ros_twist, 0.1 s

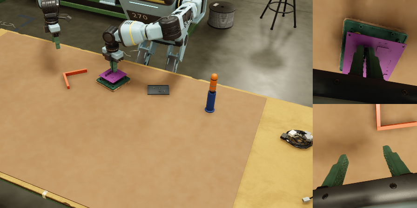R 518 -348 182, 0 0 -100, 64 77 0, 66. L 450 -48 60, 0 0 -100, 29 96 0, 7. Base. Camera 1850 788 1161, -71 -30 -64, -40 92 2

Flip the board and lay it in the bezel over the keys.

right_twist: {linear: {x: 0.000, y: 0.000, z: 0.000}, angular: {x: 0.00, y: 0.00, z: 0.00}}
right_gripper: {position: 0.066}
left_twist: {linear: {x: 0.004, y: 0.000, z: -0.022}, angular: {x: -0.04, y: -0.04, z: -0.04}}
left_gripper: {position: 0.000}
cmd_vel: {linear: {x: 0.000, y: 0.000}, angular: {z: 0.00}}
